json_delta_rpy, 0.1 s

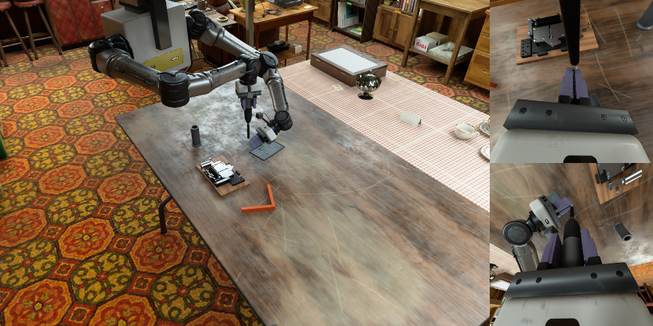R 458 125 288, 0 0 -100, -55 -84 0, 33. L 463 142 84, -34 -82 -46, -84 49 -24, 2. Base. Camera 1413 -909 1083, -54 57 -62, 74 68 -2

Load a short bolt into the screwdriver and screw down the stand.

{"right": {"position": {"x": 1.0, "y": 0.0, "z": -2.0}, "grip": 0.00}, "left": {"grip": 0.00}}
